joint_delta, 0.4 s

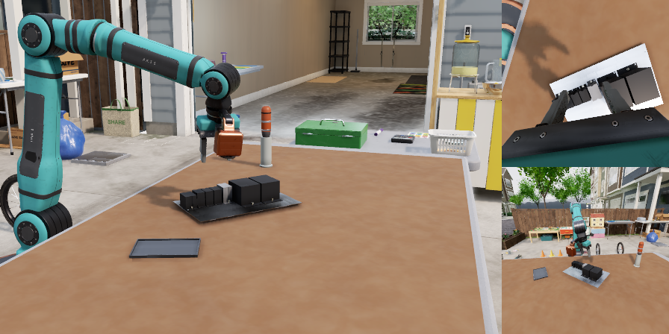R joints 3 3 104 12 82 50, 643 14 134, -15 22 -96, 83 56 0, 64. Camera 1116 -1372 475, -25 94 -25, 97 26 0

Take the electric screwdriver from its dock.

R394496465490479702500
